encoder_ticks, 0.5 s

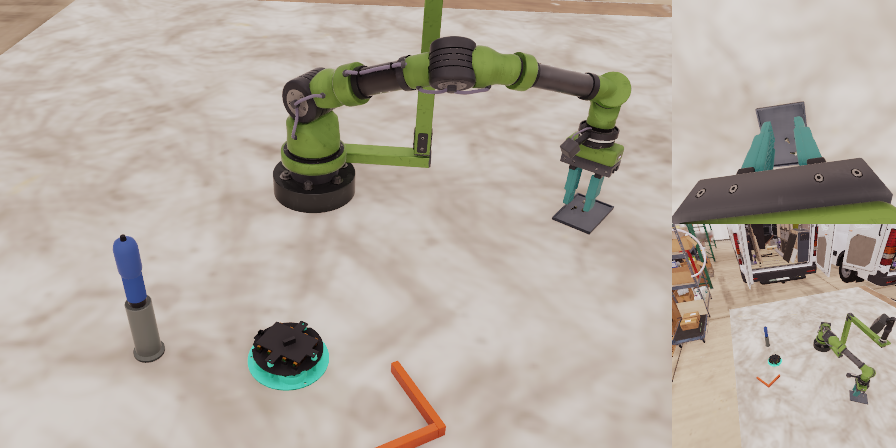R joints -58 63 57 72 -82 92 -59, 40 522 48, 9 -5 -99, -52 -85 -1, 30. Camera 1184 208 787, -80 -11 -59, -13 99 0
1386,2759,2698,2865,1111,3091,1373,30

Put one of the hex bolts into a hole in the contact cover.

1356,2795,2728,2815,1111,3129,1886,30
